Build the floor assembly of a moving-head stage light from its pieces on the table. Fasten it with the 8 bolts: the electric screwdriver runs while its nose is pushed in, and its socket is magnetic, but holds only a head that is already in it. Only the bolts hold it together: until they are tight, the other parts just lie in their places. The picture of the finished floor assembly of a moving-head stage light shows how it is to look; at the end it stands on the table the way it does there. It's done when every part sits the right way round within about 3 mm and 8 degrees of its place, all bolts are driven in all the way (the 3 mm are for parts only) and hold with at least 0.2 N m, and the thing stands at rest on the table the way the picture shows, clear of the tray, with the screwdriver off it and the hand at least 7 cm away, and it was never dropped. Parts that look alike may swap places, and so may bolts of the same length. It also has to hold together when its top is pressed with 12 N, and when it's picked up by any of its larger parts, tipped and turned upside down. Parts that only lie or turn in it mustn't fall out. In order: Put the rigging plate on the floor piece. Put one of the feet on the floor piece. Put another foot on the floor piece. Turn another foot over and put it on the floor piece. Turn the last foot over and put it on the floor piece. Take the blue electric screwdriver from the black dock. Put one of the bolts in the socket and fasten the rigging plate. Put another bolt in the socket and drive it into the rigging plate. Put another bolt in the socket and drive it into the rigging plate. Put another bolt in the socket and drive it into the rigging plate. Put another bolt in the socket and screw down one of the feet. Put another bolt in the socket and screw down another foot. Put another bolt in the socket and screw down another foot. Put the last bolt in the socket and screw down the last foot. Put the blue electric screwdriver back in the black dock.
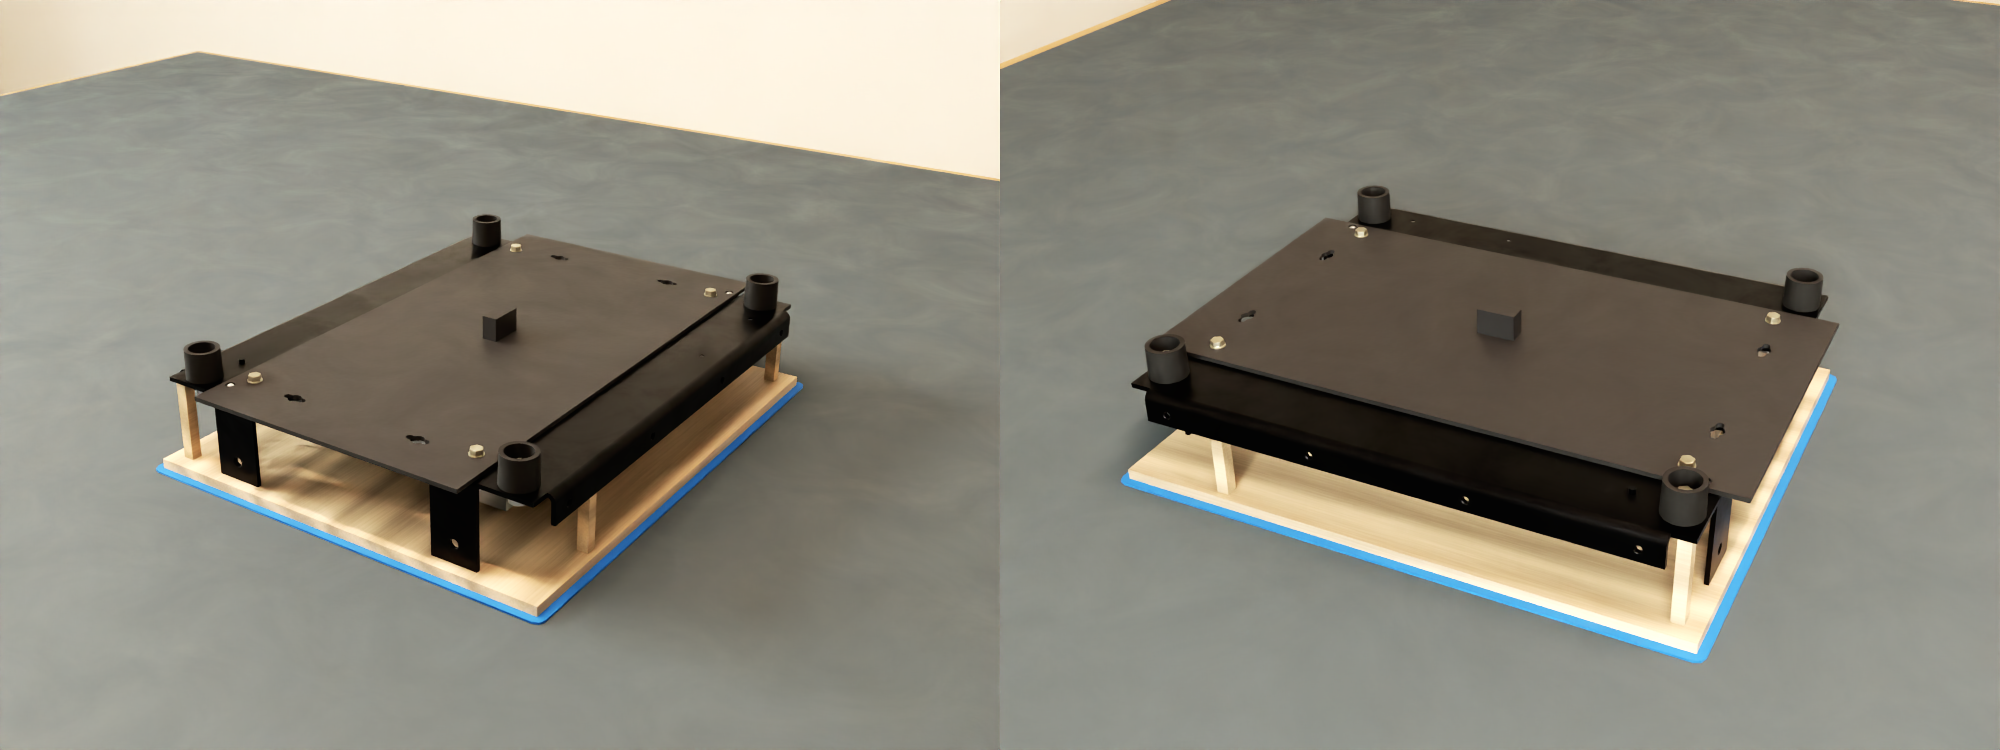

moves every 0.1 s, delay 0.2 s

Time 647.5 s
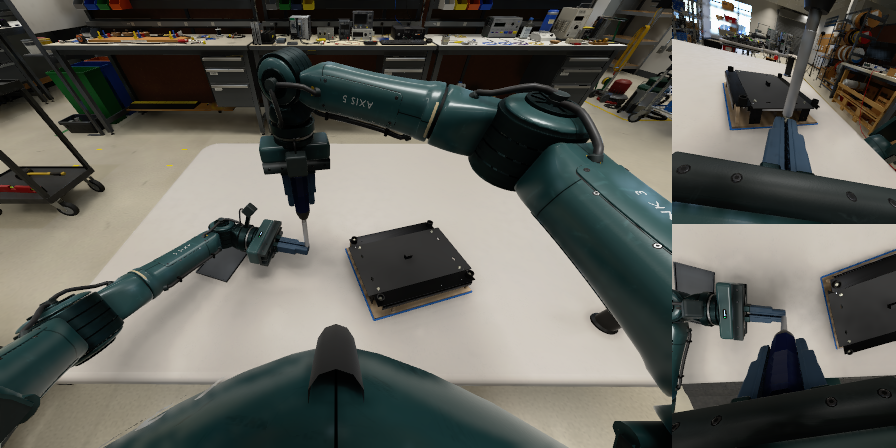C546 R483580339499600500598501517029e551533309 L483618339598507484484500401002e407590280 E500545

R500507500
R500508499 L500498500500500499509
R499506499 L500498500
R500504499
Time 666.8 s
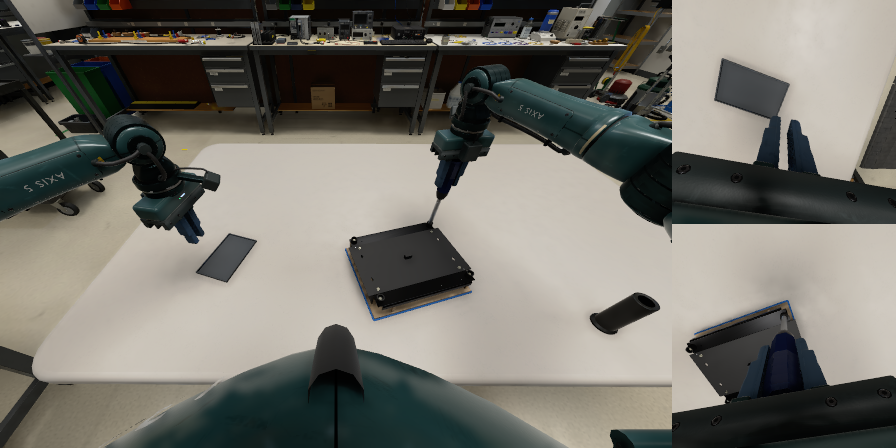C546 R568590369500600500598500517029e596540300 L425599331500600500484500401010e378548272 E500545

R501504501
R500504501
R500504501
R500504501
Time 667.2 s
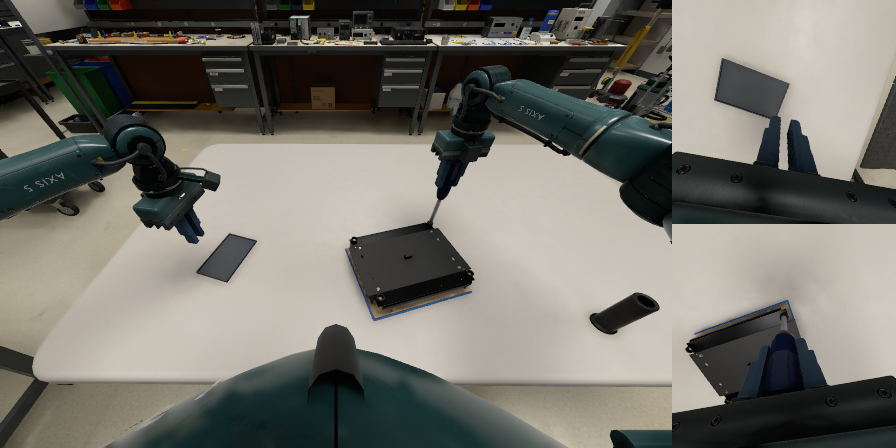C546 R568590369499600500598501517029e596540300 L425599331500600500484500401010e378548273 E500545

R500505500
hold
R500504500
hold
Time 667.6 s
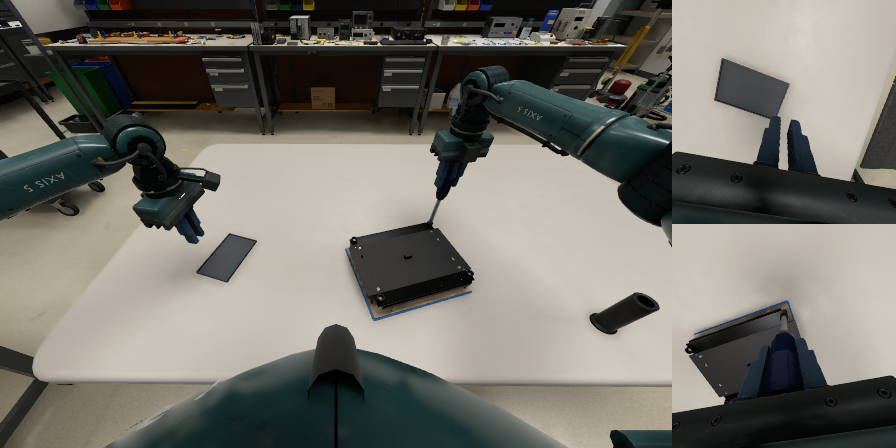C546 R568591370500600500598500517029e596540300 L425599331500600500484500401010e378548273 E500545

hold
Re500508500
Le500500500
R500505500
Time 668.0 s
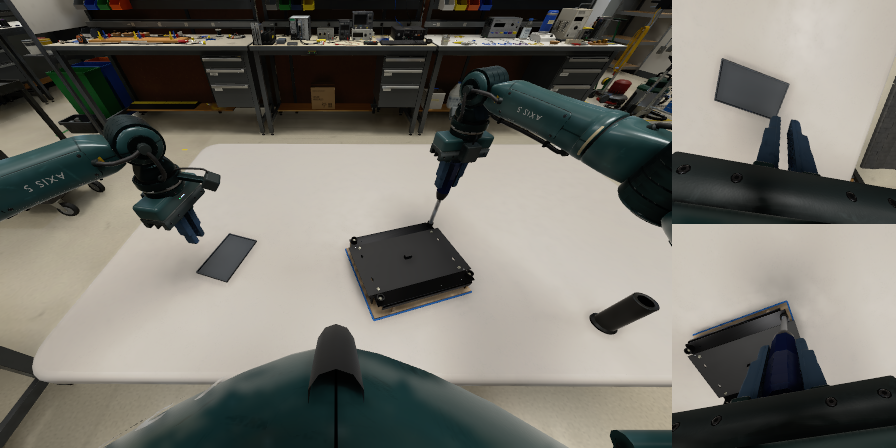C546 R568590370500600500598500517029e596540300 L425599331500600500484500401010e378548273 E500545

hold
R499506499
R497505499
hold
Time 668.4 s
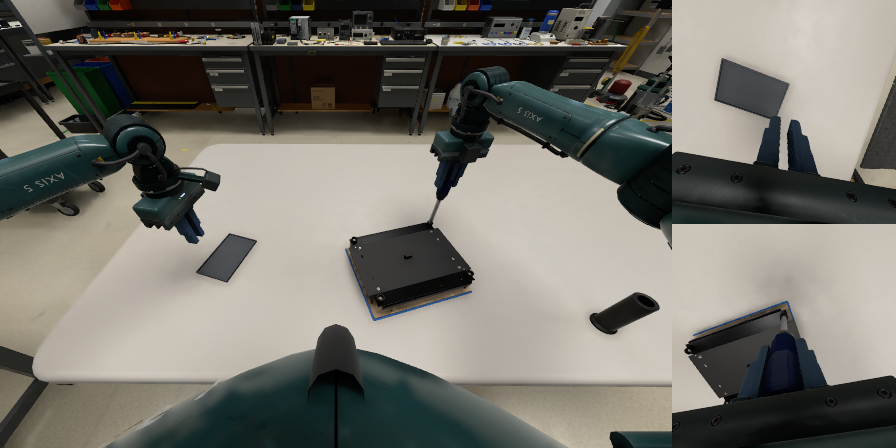C546 R568591370500600501598500517029e596541300 L425599331500600500484500401010e378548273 E500545

R499505499
R500505500
hold
R499505501
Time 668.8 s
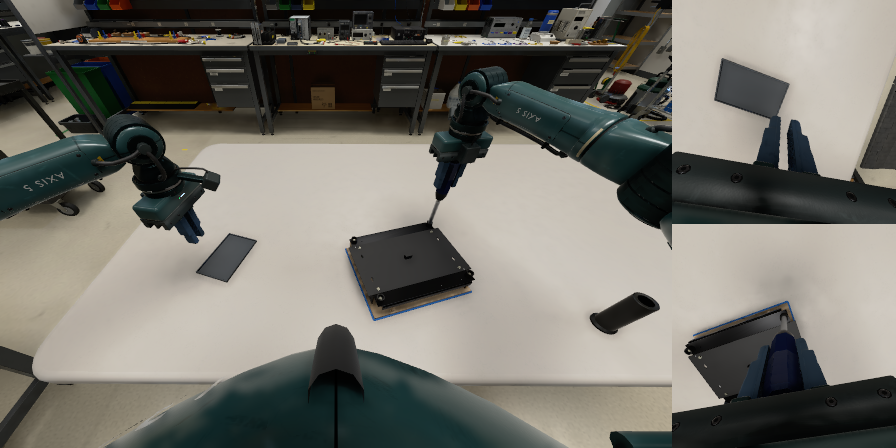C546 R568591369500600501598499517029e596541300 L425599331500600500484500401010e378548273 E500545

R498505500
hold
R499505499
hold
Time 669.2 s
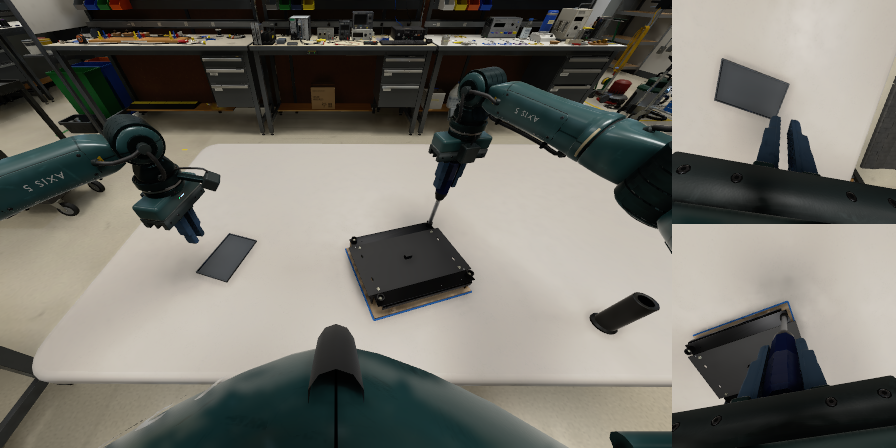C546 R568591370501600501598499517029e596541300 L425599331500600500484500401010e378548273 E500545

hold
R500505500
hold
hold
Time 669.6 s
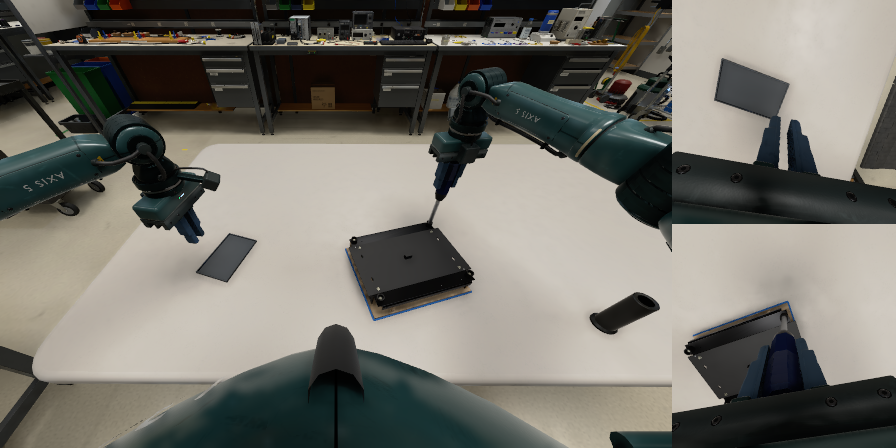C546 R568591369501600501598499517029e596541300 L425599331500600500484500401010e378548273 E500545

hold
Re500509500
R499505499 Le500500500
hold
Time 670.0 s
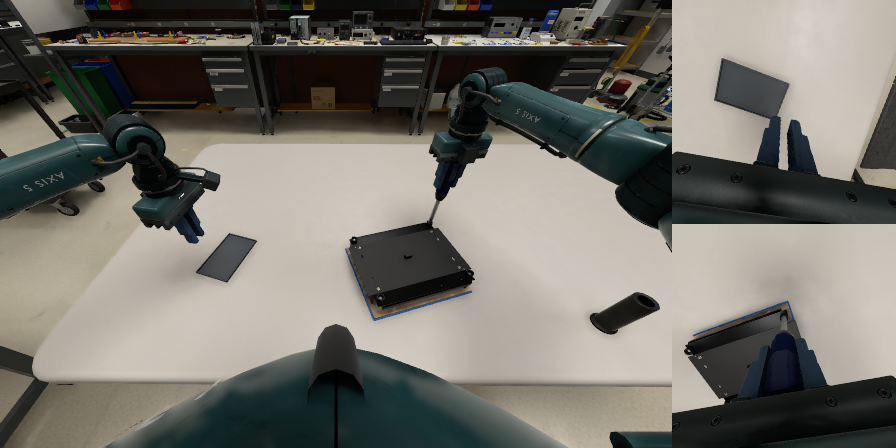C546 R568591370500600501598500517029e596541300 L425598331500600500484500401010e378548273 E500545

hold
R499507500
R499506500
hold
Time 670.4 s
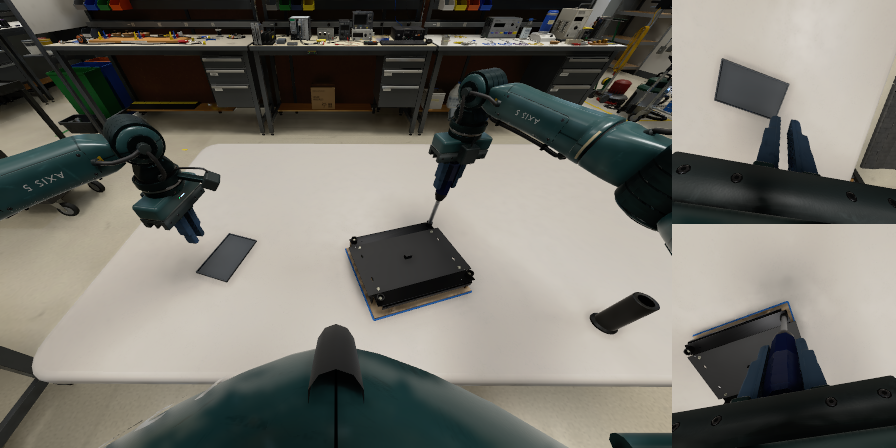C546 R568591369500600501598499517029e596542300 L425599331500600500484500401010e378548273 E500545

hold
hold
hold
Re500507500
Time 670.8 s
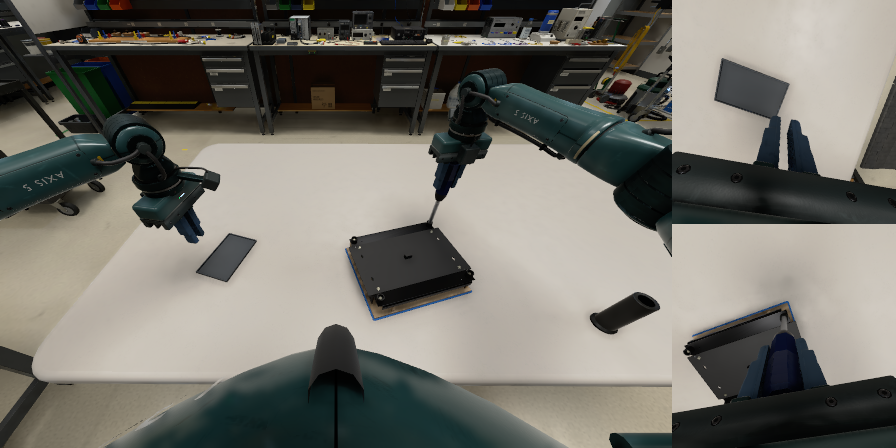C546 R568591369501600501598499517029e596542300 L425598331500600500484500401010e378548273 E500545

R500506500 Le500500500
R499506500
hold
R499507499
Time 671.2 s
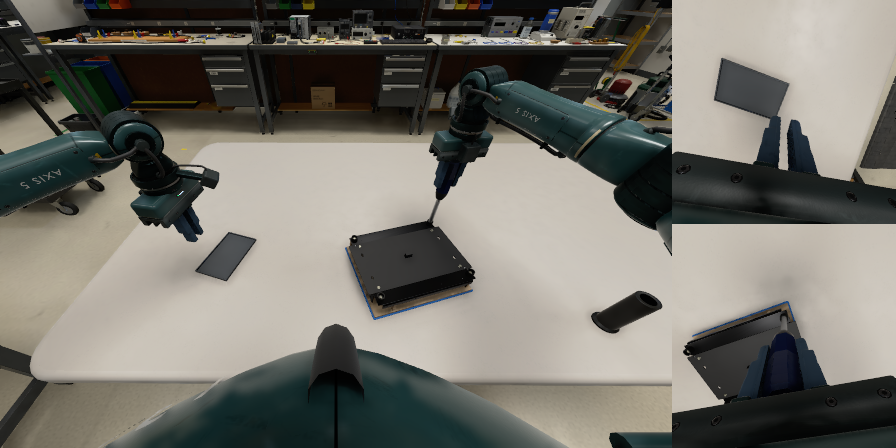C546 R568591369500600501598500517029e596543300 L425598331500600501484501401010e378548273 E500545

R500507500
hold
hold
R499507499
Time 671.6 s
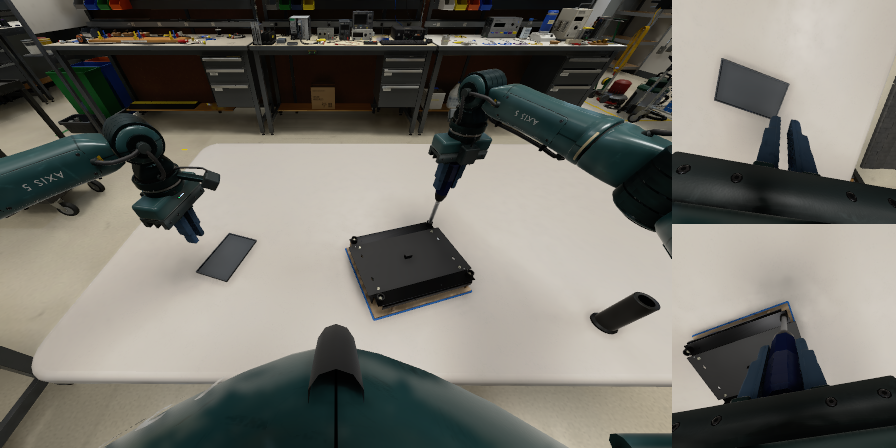C546 R568592370500600501598500517029e596542300 L425598331500600500484500401010e378548273 E500545

hold
hold
R500507500
R499508500
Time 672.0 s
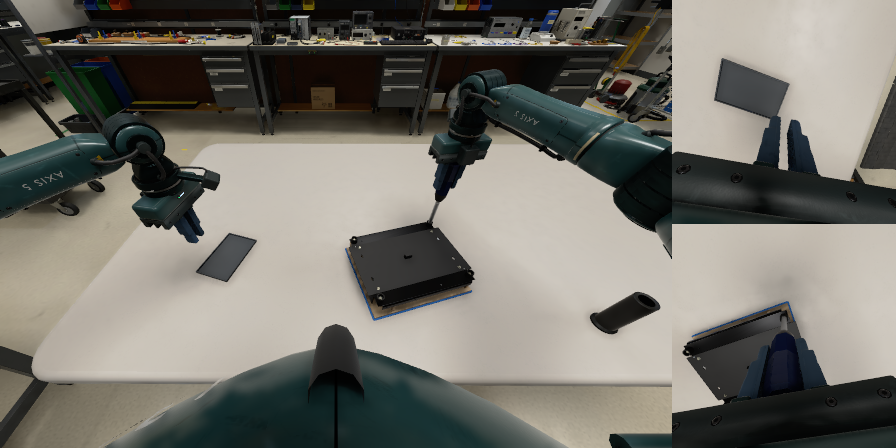C546 R568592369501600501598499517029e596542300 L425598331500600500484500401010e378548273 E500545

hold
hold
hold
hold
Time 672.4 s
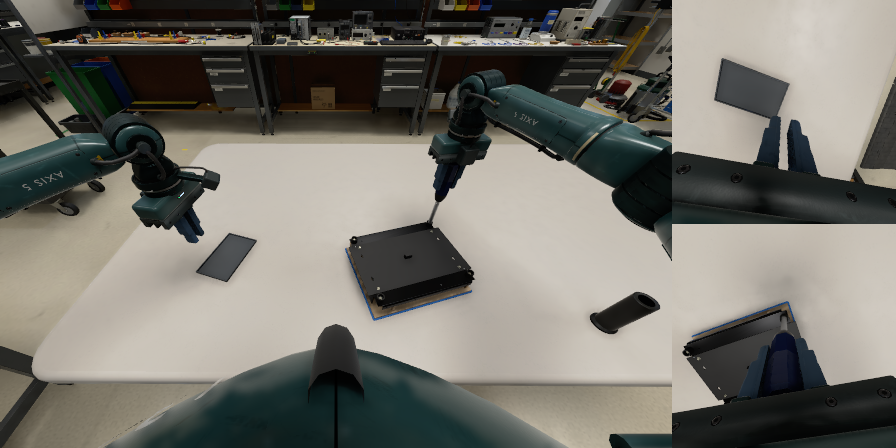C546 R568592370501600501598499517029e596543300 L425598331500600500484500401010e378548273 E500545

hold
hold
hold
hold
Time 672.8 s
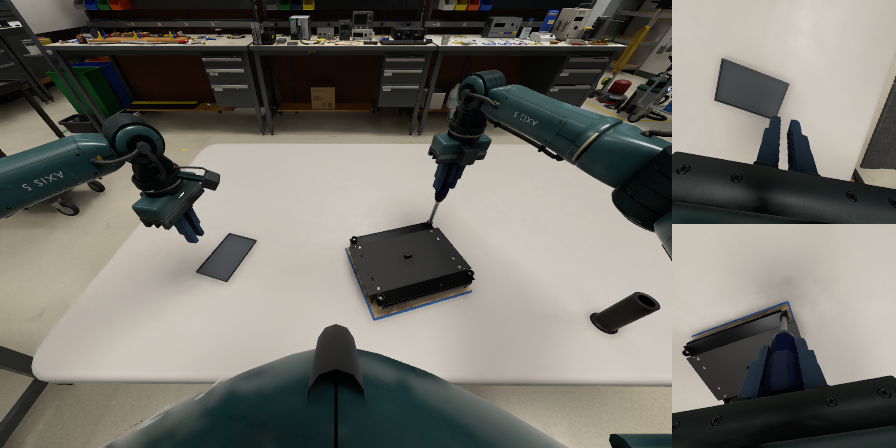C546 R568592370501600501598499517029e596543300 L425598331500600500484500401010e378548273 E500545

hold
hold
hold
hold
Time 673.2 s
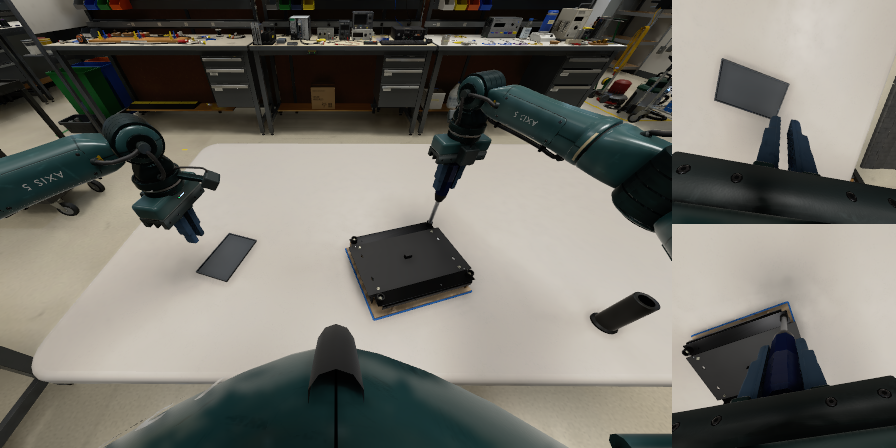C546 R568592370501600501598499518029e596543300 L425598331500600500484500401010e378548273 E500545

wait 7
R500506500
R500504500
R499501500
R499497500
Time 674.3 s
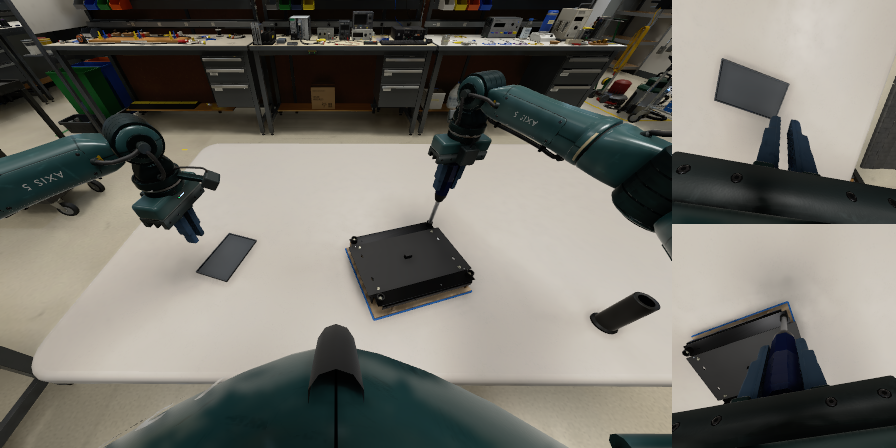C546 R568592370500600501598499517029e596543300 L425598331500600500484500401010e378548273 E500545

R499492499
R499485498
R500474495 L500500499
R501470490
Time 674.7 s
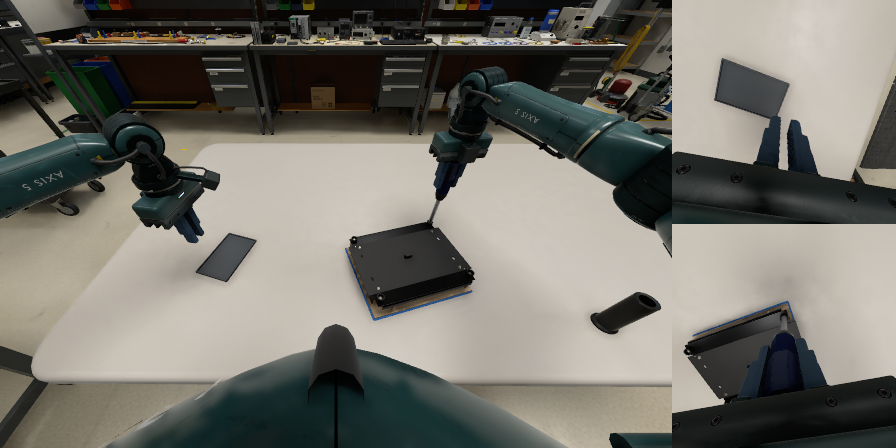C546 R568591369500600500598500517029e596542299 L425598331500600500484500401010e378547272 E500545

R503469484
R504468477
R506470469
R507474464
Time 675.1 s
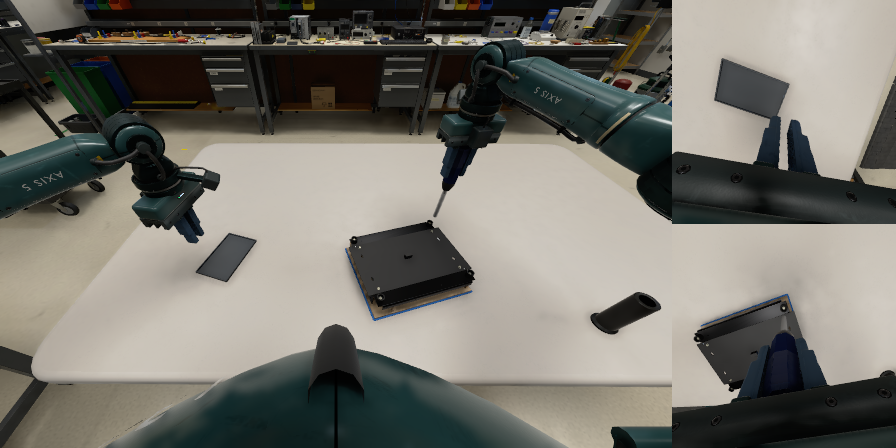C546 R568579365500600500598500518029e599537298 L425598331500600500484500401010e378548272 E500545

R507478461499500501500e527490477
R507482458 Le500500500
R507484456e525488471
R508487455
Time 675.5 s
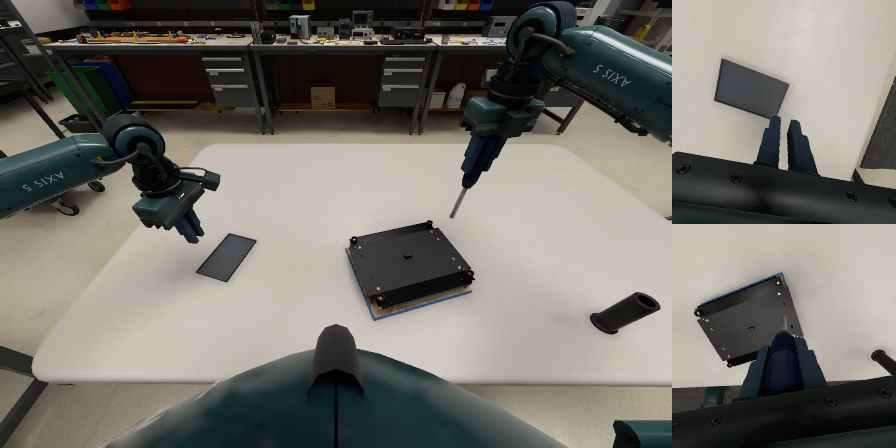C546 R571569351500600501598500518029e610534289 L425599331500600500484500401010e378548272 E500545

R507489455
R508495456
R507499463e517501473
R506502471
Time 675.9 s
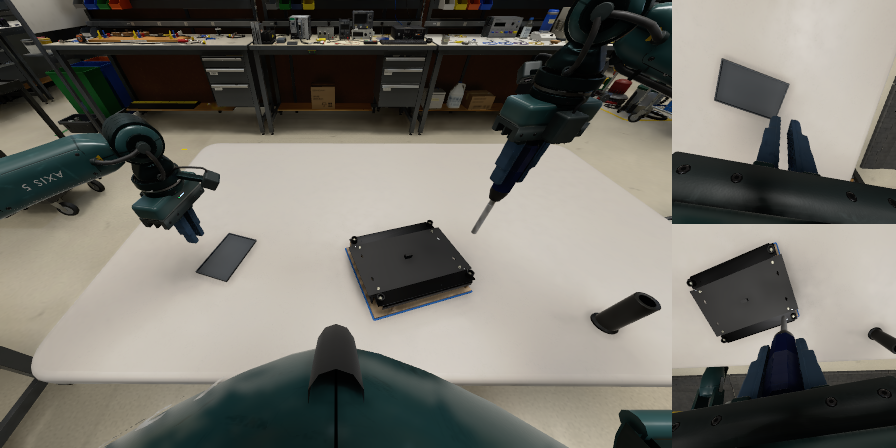C546 R575562332499600500598501518029e621531277 L425598331500600500484500401010e378548272 E500545

R504503480
R502502488
hold
R500500499
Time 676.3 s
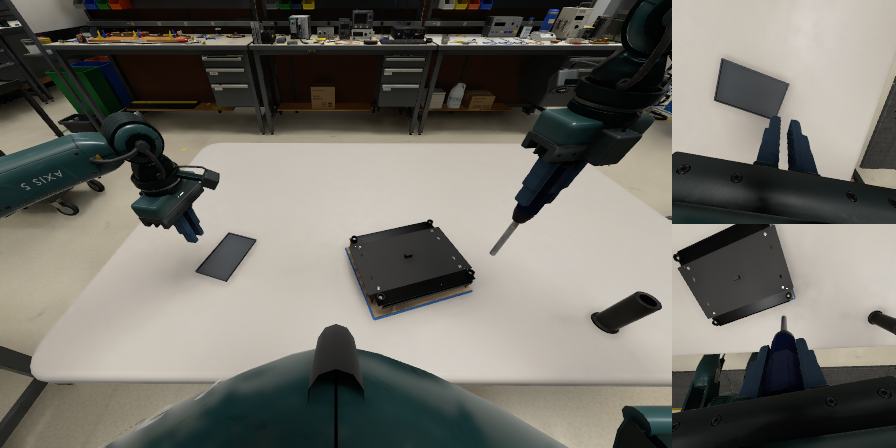C546 R577562319499600500598501517029e626531267 L425598331500600500484500401010e378547273 E500545

hold
hold
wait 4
B500498500
B499494500
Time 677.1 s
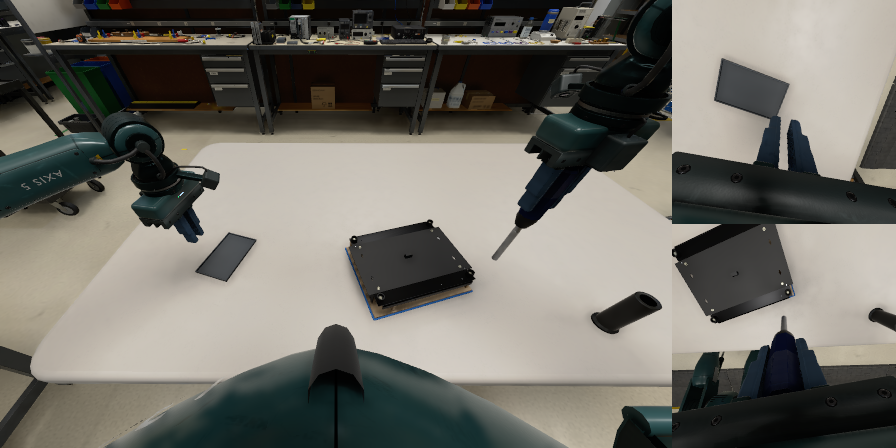C546 R578563317499600500598501517029e627532266 L425598331500600500484500401010e378547272 E500545

B498489500
B498485500
B498481500
B497478500
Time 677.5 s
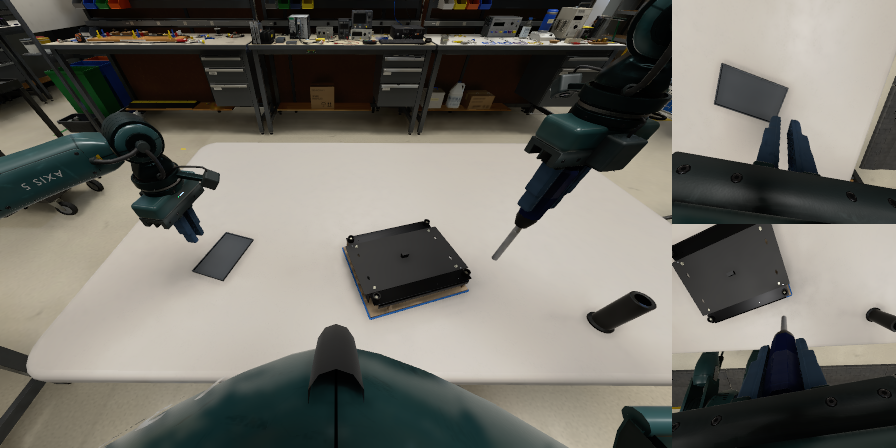C546 R578563317499600500598501518029e626532266 L425598331500600500484500401010e377547273 E500545

B497474500
B496471500
B496469500
B495466500
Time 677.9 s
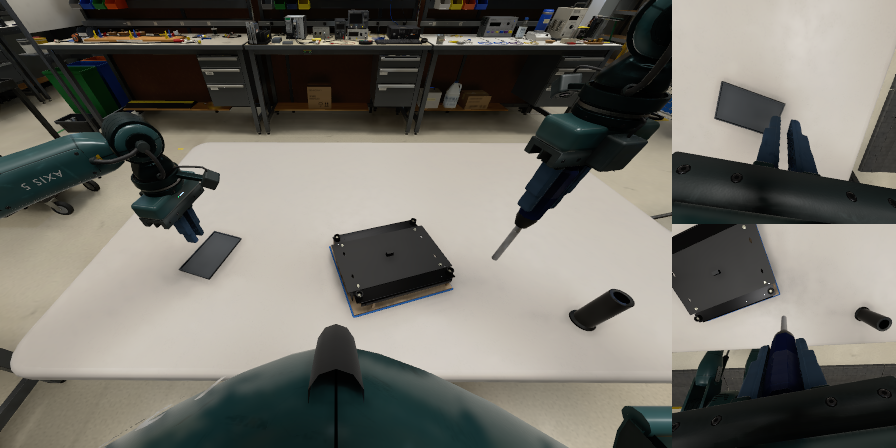C546 R578563317499600500598501518029e625532267 L425598331500600500484500401010e377548273 E500545

B495464500
B495463500
B496463500
B495461500
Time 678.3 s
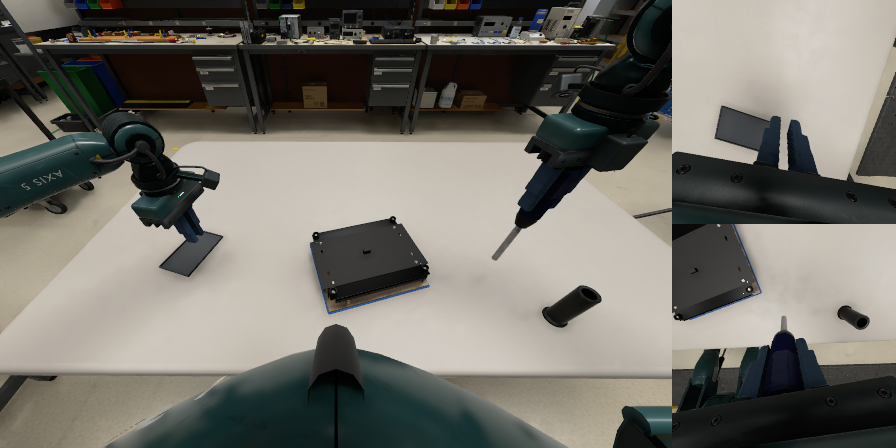C546 R578563317499600500598501518029e625532267 L425598331500600500484500401010e376548273 E500545

B495462500
B495462500
B495463500
B495464500
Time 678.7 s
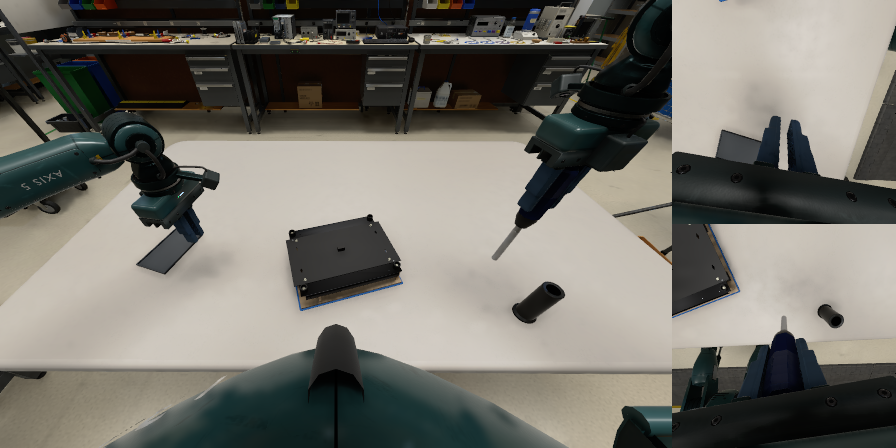C546 R577563317499600500598501518029e625532267 L425598331500600500484500401010e376548273 E500545

B496466500
B496468500
B496471500
B496474500
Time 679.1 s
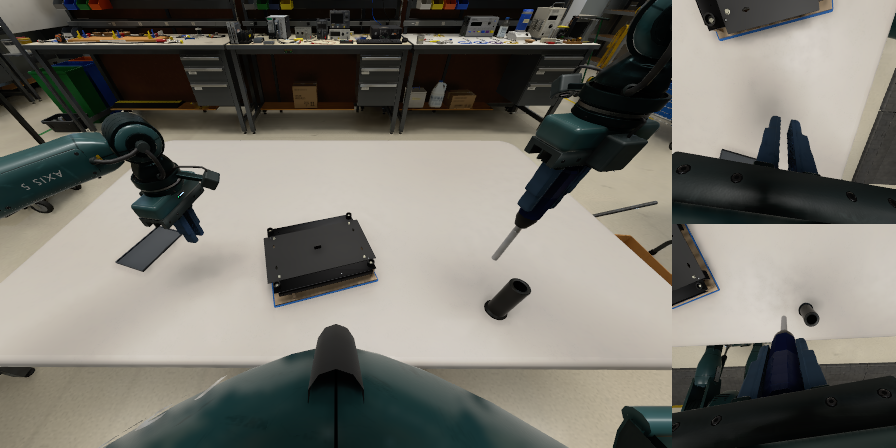C546 R577563317499600500598501518029e625532266 L425598331500600500484500401010e376548273 E500545

B497477500
R499499500 B498480500
B498485500
B498489500
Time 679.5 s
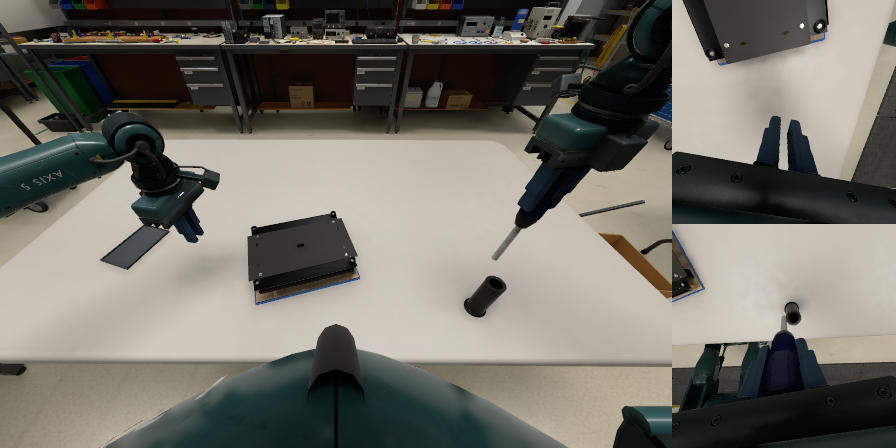C546 R577563317499600500598501518029e626532266 L425598331500600500484500401010e377548273 E500545

B499493500
hold
hold
hold
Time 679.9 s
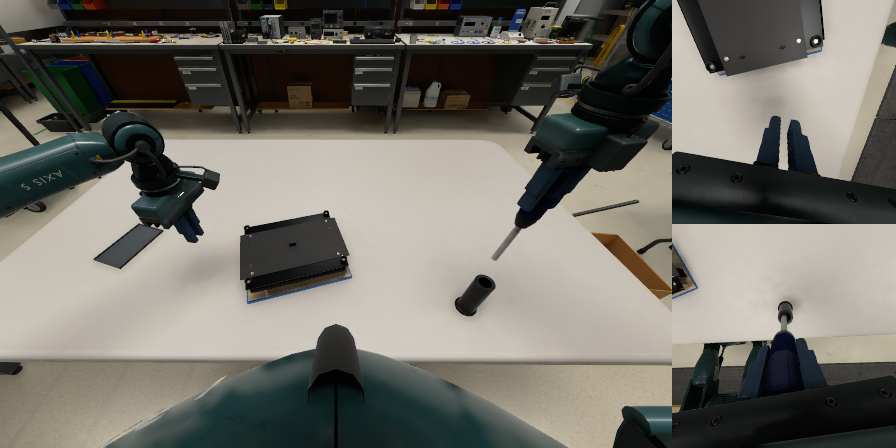C546 R577563317499600500598501518029e627532266 L425598331500600500484500401010e378548273 E500545

hold
hold
hold
hold
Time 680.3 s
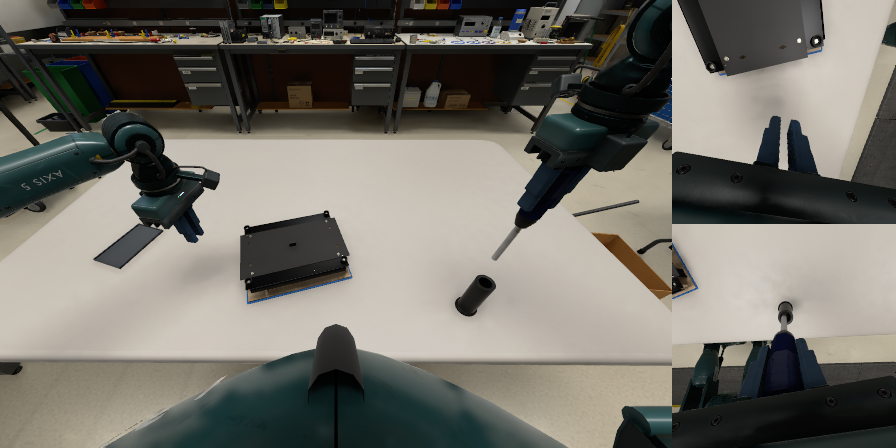C546 R577563317499600500598501518029e627532266 L425598331500600500484500401010e378548272 E500545

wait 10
R500499499
R500499498
R499501496
R499505493
R500510492
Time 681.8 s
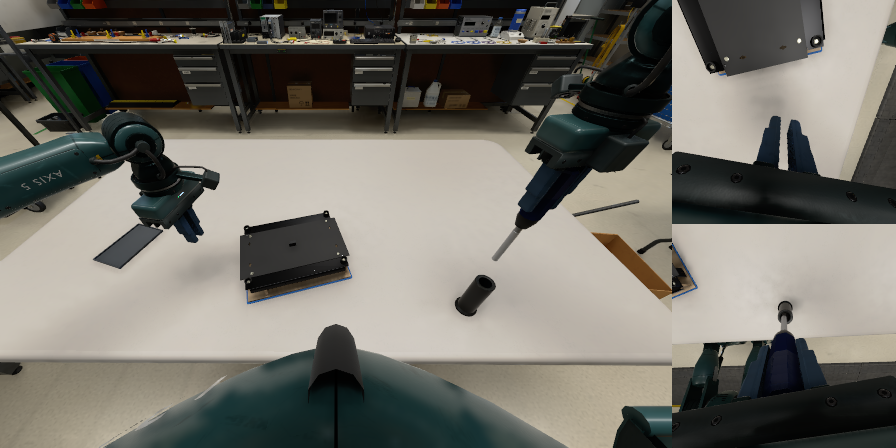C546 R577563317499600500598501518029e627532266 L425598331500600500484500401010e378547272 E500545

R501515492500499500500
R500516494
R500512496
R500507498
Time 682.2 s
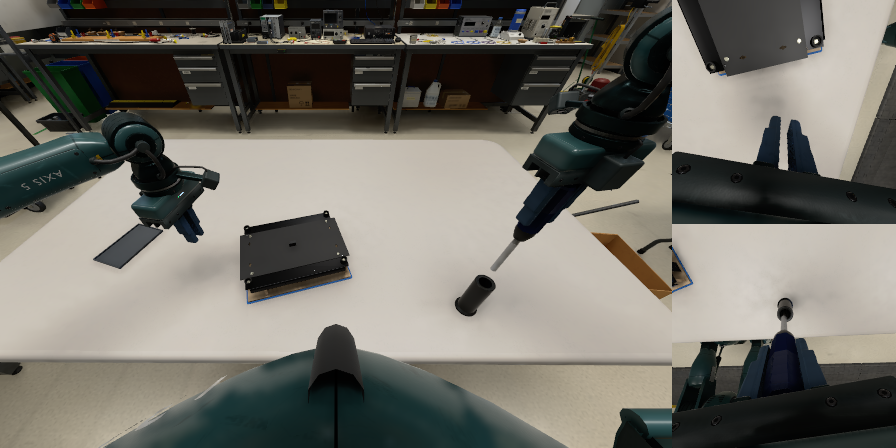C546 R577568314499600500598501519029e629533263 L425598331500600500484500401010e378547272 E500545

hold
hold
hold
hold
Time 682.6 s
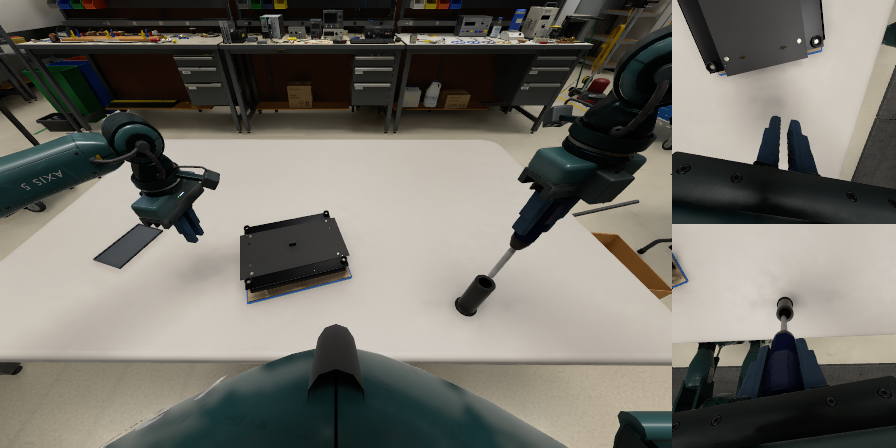C546 R577571313499600500598501518029e629535262 L425598331500600500484500401010e378548272 E500545

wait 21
R500500500
R500502500
R500505500
R501509500
R501514500
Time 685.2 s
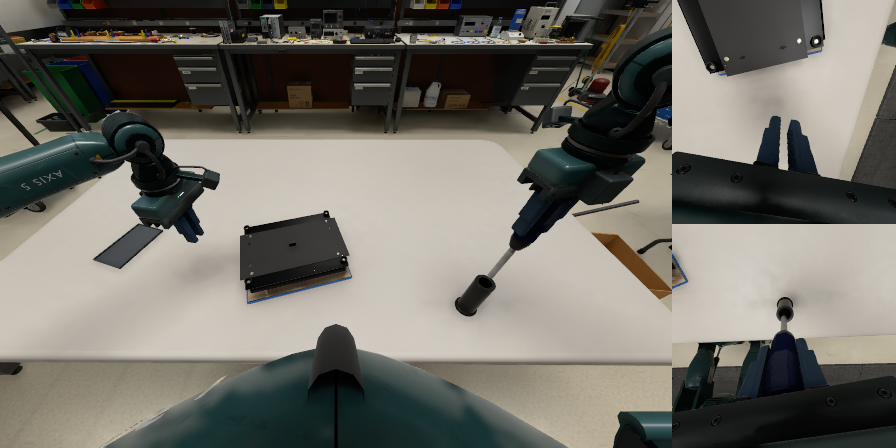C546 R577572313499600500598501518029e629535262 L425598331500600500484500401010e378548272 E500545

R501519500
R501522500
R501525500
R500526501
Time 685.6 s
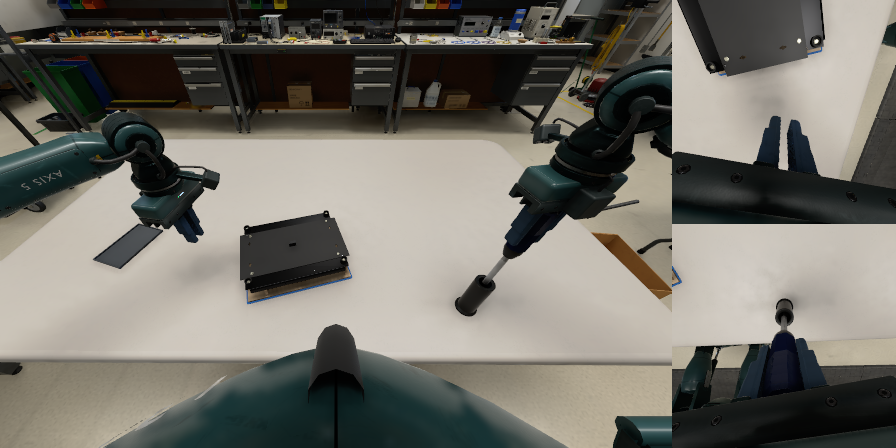C546 R578579313499600500598501518029e630537261 L425598331500600500484500401010e378548272 E500545

R500526500
R500525500
R500521500
R500519499
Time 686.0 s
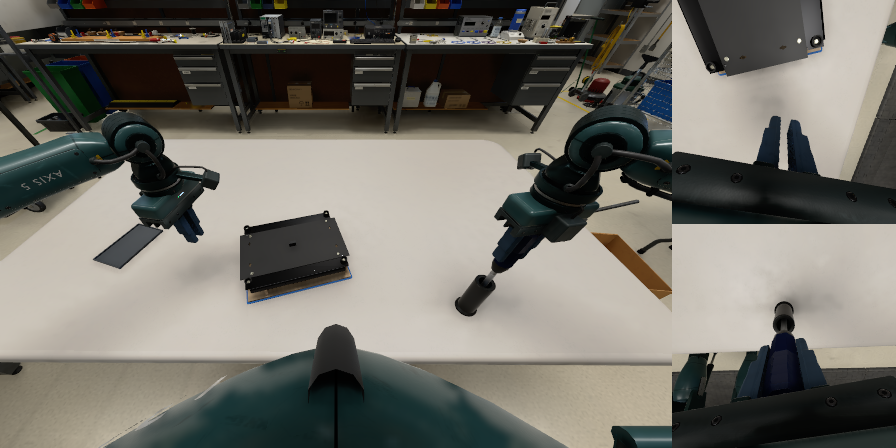C546 R578590313499600500598501518029e630540260 L425598331500600500484500401010e378547272 E500545

R500515499
R500512500
R500510500
R499510500
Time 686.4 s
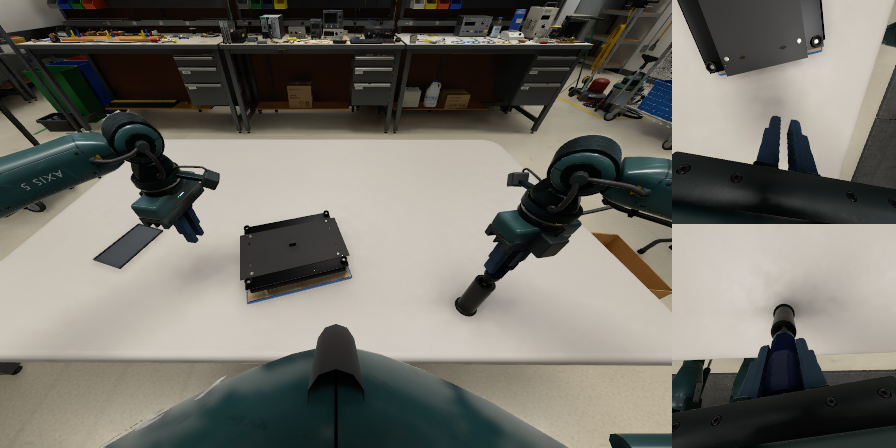C546 R578598313499600500598501518029e631542260 L425598331500600500484500401010e378548272 E500545

R500507500
R500504500
R500502500
R500501500
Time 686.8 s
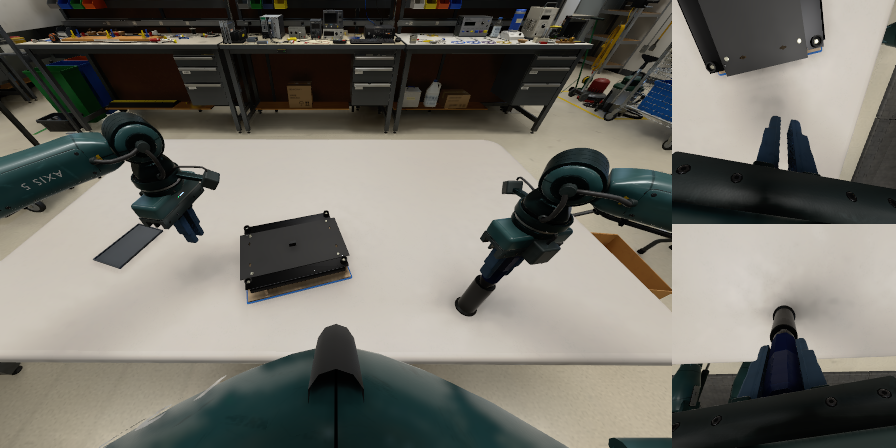C546 R578602313499600500598501518029e630543260 L425598331500600500484500401010e378547272 E500545

hold
R500500500501500499500
hold
hold
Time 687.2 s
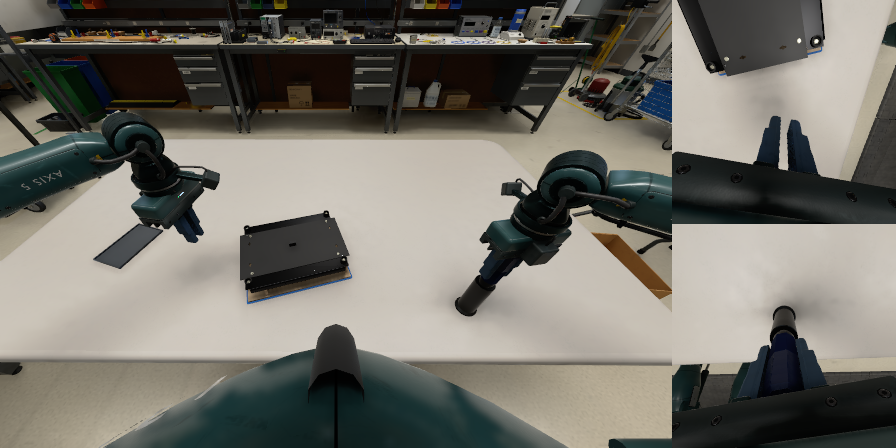C546 R578603313499600500598501518029e630543260 L425598331500600500484500401010e378547272 E500545

hold
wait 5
R501500500500500500519
hold
R500500500
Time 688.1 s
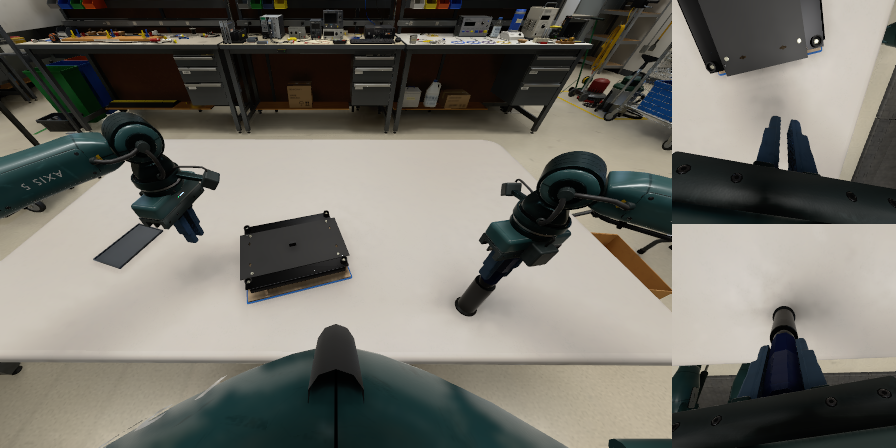C546 R578603313500600500598500518029e630544260 L425598331500600500484500401010e378548272 E500545

hold
hold
hold
hold
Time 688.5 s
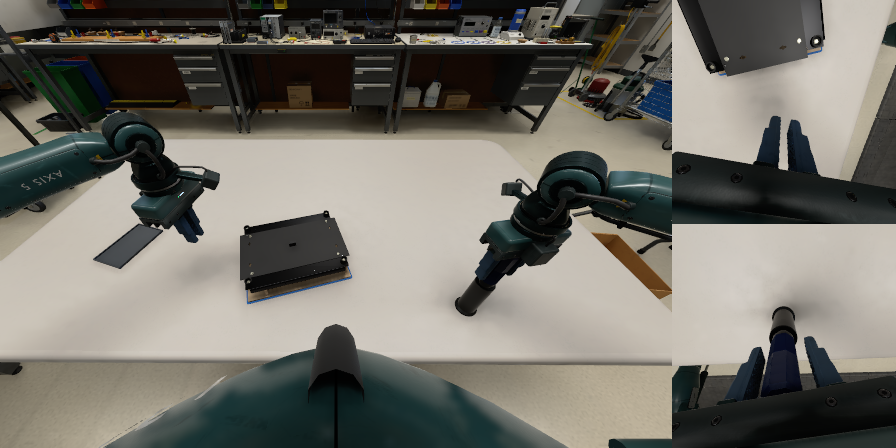C546 R578603313500600500598500518048e631543260 L425598331500600500484500401010e378547272 E500545

hold
R500497500
R500491500
R500485500e500493500
R500478500
R500472500
R501469500
